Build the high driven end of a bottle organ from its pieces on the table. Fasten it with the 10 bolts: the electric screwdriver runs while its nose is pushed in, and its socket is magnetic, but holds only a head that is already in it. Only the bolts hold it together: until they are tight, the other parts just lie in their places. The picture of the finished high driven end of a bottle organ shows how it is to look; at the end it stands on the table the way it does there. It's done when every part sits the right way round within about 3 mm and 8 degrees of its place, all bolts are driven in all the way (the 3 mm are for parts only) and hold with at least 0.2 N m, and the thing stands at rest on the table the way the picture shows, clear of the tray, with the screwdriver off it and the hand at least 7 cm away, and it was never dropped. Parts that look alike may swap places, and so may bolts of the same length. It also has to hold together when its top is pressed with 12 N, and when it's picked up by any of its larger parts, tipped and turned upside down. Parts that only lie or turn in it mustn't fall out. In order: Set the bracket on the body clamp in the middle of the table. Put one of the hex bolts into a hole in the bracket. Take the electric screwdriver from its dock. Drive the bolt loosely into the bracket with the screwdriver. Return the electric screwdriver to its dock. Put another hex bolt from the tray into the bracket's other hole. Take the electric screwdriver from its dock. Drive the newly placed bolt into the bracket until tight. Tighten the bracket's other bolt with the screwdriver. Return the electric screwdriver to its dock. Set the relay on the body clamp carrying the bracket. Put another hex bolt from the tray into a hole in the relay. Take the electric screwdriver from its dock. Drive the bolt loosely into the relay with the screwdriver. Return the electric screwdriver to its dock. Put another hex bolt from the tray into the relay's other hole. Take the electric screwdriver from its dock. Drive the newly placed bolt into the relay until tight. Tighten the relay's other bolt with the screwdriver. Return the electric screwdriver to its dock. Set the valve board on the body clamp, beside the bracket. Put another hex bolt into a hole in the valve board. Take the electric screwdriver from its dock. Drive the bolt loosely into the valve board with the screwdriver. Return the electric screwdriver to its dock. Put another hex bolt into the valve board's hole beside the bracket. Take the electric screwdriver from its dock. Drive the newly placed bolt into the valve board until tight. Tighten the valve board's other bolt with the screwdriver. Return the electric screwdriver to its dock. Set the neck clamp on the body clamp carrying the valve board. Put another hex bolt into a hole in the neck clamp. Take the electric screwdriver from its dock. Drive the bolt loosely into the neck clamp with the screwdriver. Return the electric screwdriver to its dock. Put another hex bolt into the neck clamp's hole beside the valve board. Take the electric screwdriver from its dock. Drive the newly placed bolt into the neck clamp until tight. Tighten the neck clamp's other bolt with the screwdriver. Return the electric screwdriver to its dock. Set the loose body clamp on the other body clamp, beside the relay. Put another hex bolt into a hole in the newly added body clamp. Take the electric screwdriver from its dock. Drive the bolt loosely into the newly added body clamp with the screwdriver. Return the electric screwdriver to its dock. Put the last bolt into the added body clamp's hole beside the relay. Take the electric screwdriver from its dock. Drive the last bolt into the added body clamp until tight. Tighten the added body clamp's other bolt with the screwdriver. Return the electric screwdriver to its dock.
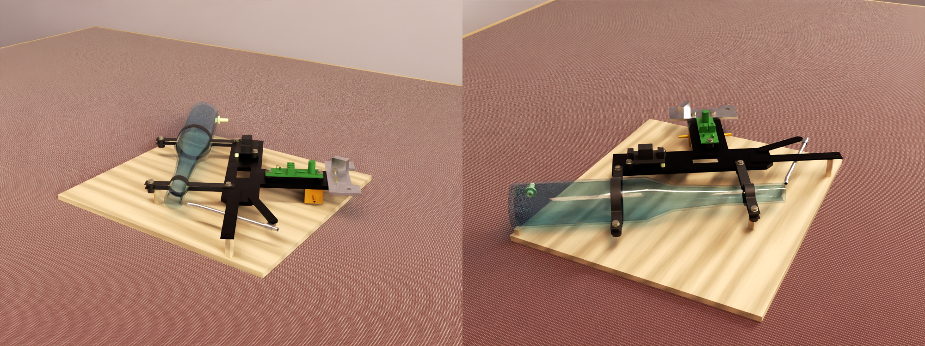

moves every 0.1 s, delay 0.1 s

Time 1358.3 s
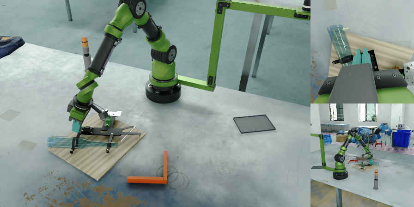C537 R427688455466594507517499599006e484582496

hold
R500502500
R500502500
R500503500
R500503500
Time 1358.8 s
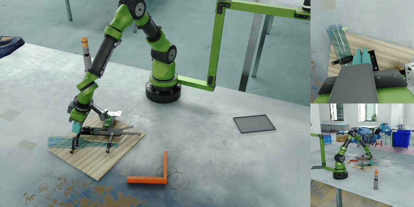C537 R427689455466594507517499599006e483583496

hold
hold
hold
hold
R500502500
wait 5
Re514502487
hold
hold
R500502501
hold
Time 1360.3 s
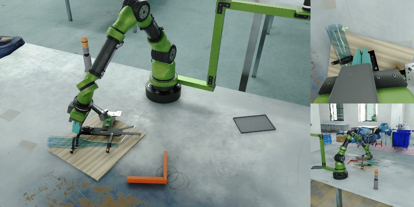C537 R427689455466594507517499599006e487583493

R499502501
hold
hold
R499502500
hold
R500502500
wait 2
R501502500
R501502501
hold
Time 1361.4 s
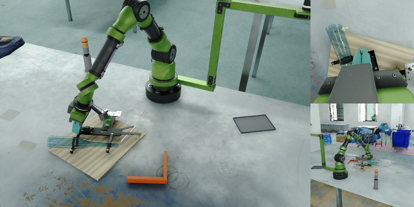C537 R427689455466594507517499599006e487583493

hold
R500502501
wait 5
Re509503490
hold
R500502501501500500515
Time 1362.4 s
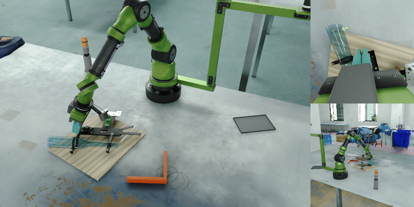C537 R427689455466594506517499599006e488583492

R500501500500501500503
hold
R500500500
hold
hold
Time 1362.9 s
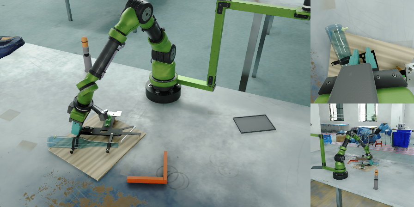C537 R427689455466594507518499598021e489584491

R500500500500499500503
hold
hold
hold
hold
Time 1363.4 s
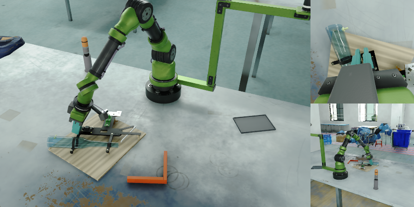C537 R427689455466594506517499599011e489583491

hold
hold
hold
hold
hold
hold
hold
Re505501496
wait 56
R500495500
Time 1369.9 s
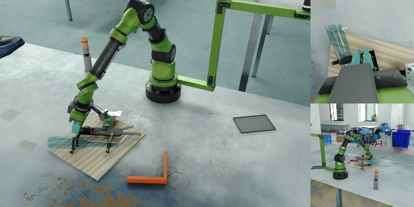C537 R427689455466594506517499599011e491584490

R500487502
R500480507500501500503
R500475516
R499470525500502500507
R498467534500503500500
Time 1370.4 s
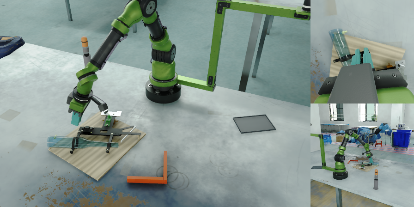C537 R427680460466594507518500598017e493580495

R497466539500503499505
R496467541500503499500
R496471543500503499504
R495476545501503499500
R496478546501503500505
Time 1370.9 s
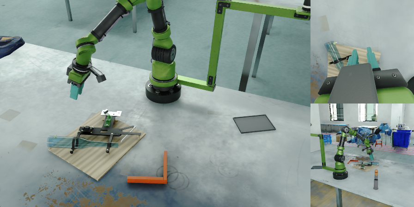C537 R424663481468594508523500597027e498570514

R498479546500504500500
R498479547500504499505
R497480548500504499500
R497482549500504500505
R497485550500503500500
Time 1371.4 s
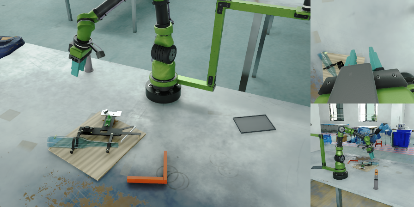C537 R422651507469595509530500595042e505567530

R497486549501503499506
R497486549501504499500
R497486549500504500505
R497489549500504500500
R497492550500504499505
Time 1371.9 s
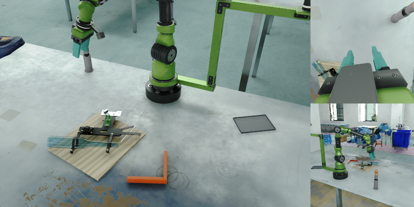C537 R420644533470595511536500593053e511567539

R497493551500504499500
R497496552500504500500
R497499553501504500500
R496503553501504500500
R496507551500504500500
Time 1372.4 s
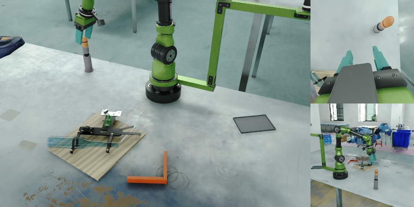C537 R418642561472595513542500591058e509567539

R497512549500503500505
R497517547501503500500
R496522538501503500500
R494527525500501500494
R491529514500500500492
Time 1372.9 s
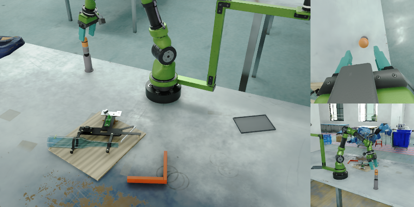C537 R416651584473595514548500588063e490570530

R490529508
R491528505
R492527504
R493523503500500500497
R495517501
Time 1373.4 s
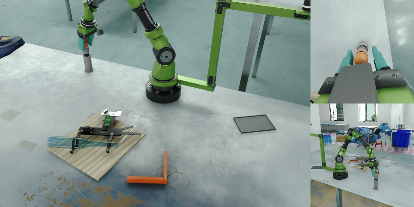C537 R411666588474595514548500588052e476575531

R496510501e491505498
hold
R500501500
hold
R500500500
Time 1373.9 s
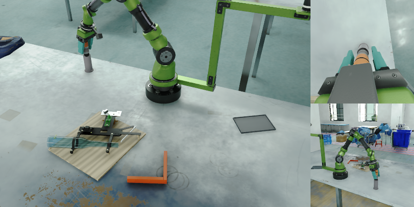C537 R410670588474595514548500588052e472578531

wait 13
R499499499501500501500
R499498499501500501460
R500499499500500500460
R500500500500500500460
hold
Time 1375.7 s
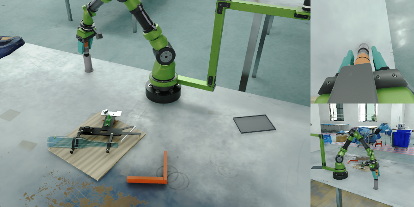C537 R410669588473595515548500588052e473577530

hold
R500500500500500500460
R500500500500500500490
R500500500500500500490
R500500500500500500490
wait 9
Re504497507
hold
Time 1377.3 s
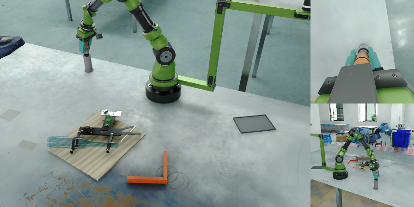C537 R409669588473595515548500588035e473577530

hold
hold
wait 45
R500497500
R500488500e503498496
R500477499
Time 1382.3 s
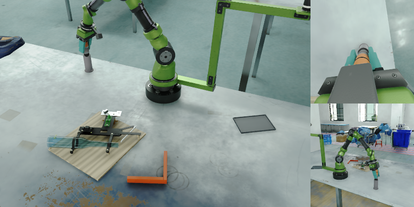C537 R410668588473595515548500588035e474577532

R501468499
R501463500
R500460502
R499461501
R499467495
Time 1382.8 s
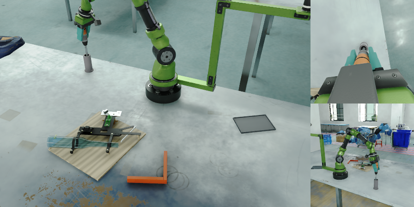C537 R410650588473595515548500588035e481573530

R501475485500501500500
R504485468500502500500
R505493455500503500500
R506497451500503500500
R506499451499503500500
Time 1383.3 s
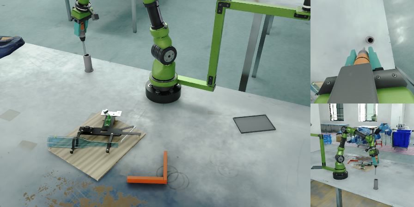C537 R411641576473595516550499587035e493569529

R506500450499503500500
R506501448500503500500
R506501447500503500500
R507501447499503499500
R506502448499503499500
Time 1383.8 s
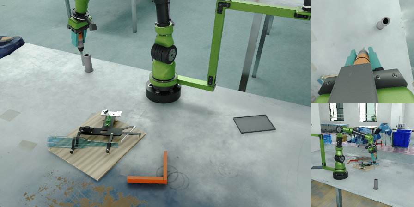C537 R415641546474595518555499583035e506567535

R505502449500503500500
R505503449500503500500
R505504447500503500500
R507505447499503500500
R508505448499503500500
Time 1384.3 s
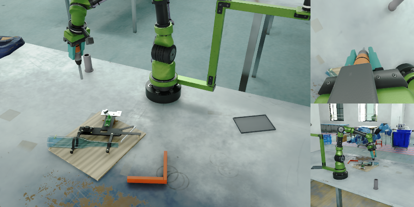C537 R419643518475595520560499580035e505567531

R508506449500503500500
R507507449500503500500
R507508449500503500500
R507507448500503500500
R506507449499503500500e496509466
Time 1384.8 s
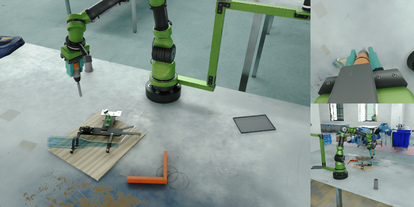C537 R423647494476595521564499577035e501569519

R505507450499503500500
R504508452500503500500
R503508454500503501500
R503508460
R502507467500501500500
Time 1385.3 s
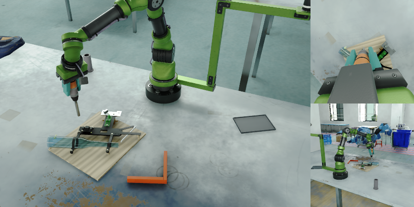C537 R427651465477595523569499572035e499575500

R501505477500501500500
R501503485
R501501493
hold
hold
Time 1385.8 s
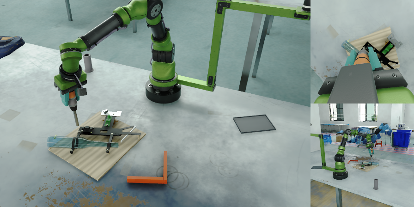C537 R427654456477595523570499572035e498580492

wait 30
R500504500
R500511499
R500514499
R500512500
R500508500
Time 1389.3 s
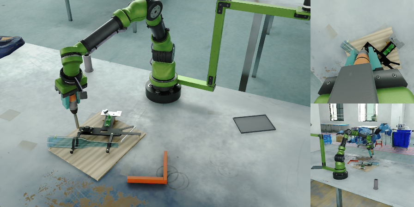C537 R427658456477595523570499572035e497581491

R501505500
hold
hold
hold
hold
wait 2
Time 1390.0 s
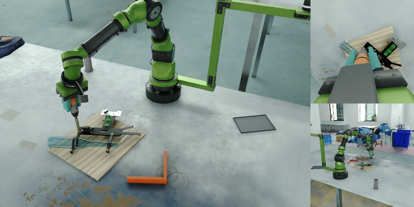C537 R428660456477595523570499572035e497581491

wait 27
R499499500
hold
hold
R500500500
hold
R501500500
hold
hold
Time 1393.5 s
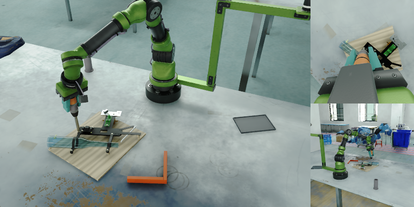C537 R427660456477595523570499572035e497581491

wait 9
R500501500
R500502500
R500502500
R500501500
R500501500
hold
